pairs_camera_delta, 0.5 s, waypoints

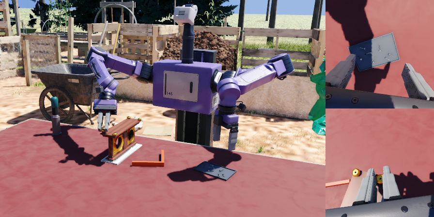R -245 79 1316, -2 87 -49, -100 -2 -1, 17. L 240 133 1260, -3 96 28, 42 27 -87, 91. Base. Camera 593, 2 -96 -27

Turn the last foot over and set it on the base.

R: position x=+0 y=+6 z=+1 grip=-5 | L: position x=+0 y=+0 z=+0 | base forward=+0 left=+0 turn_left=+0.0
